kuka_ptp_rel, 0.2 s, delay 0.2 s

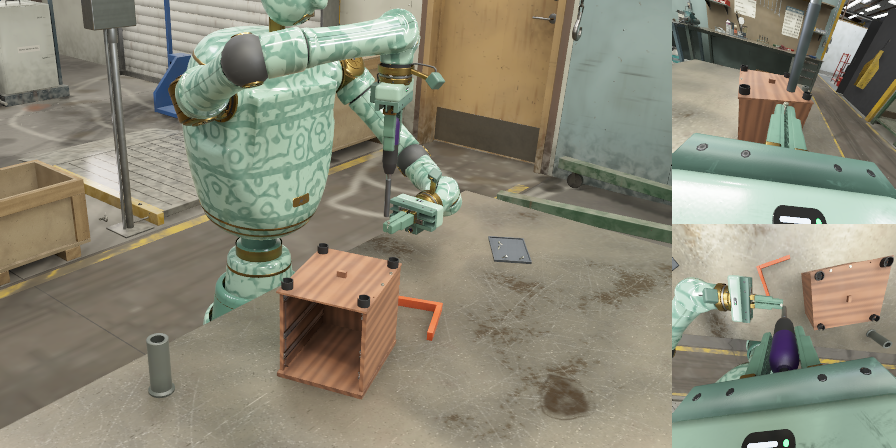R joints 125 24 -97 89 -105 117 5, 482 -99 402, 0 0 -100, 34 -94 0, 31. L joints 45 19 -52 85 -75 52 -91, 482 -83 213, 0 -100 -5, -100 0 0, 2. Torso joints 322. Base. Camera 1248 -1213 809, -58 71 -40, 77 64 3

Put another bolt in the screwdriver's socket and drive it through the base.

R: PTP_REL {A1 -0.59, A2 -0.19, A3 0.07, A4 0.35, A5 -0.17, A6 -0.58, A7 0.79}
R: GRIP(20.8)
L: PTP_REL {A1 -0.02, A2 0.04, A3 0.02, A4 0.05, A5 0.01, A6 0.00, A7 0.00}
L: GRIP(4.9)
